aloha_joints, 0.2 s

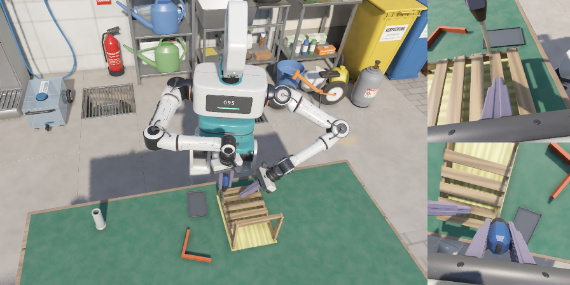R joints 85 14 -89 104 -95 91 69, 376 5 192, 1 1 -100, 36 -93 0, 34. L joints 40 67 -82 122 -103 26 -32, 335 102 72, 17 -70 -69, -97 -25 1, 0. Torso joints 407. Base. Camera 1306 -53 1395, -71 0 -71, -5 100 4
[0.705, 1.165, -1.431, 2.138, -1.806, 0.461, -0.562, 0.00, 1.490, 0.244, -1.553, 1.822, -1.661, 1.585, 1.209, 0.27, 0.407, 0.000, 0.000, 0.000]

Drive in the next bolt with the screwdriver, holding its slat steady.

[0.705, 1.160, -1.433, 2.130, -1.808, 0.467, -0.561, 0.00, 1.483, 0.244, -1.560, 1.817, -1.665, 1.581, 1.214, 0.00, 0.406, 0.000, 0.000, 0.000]
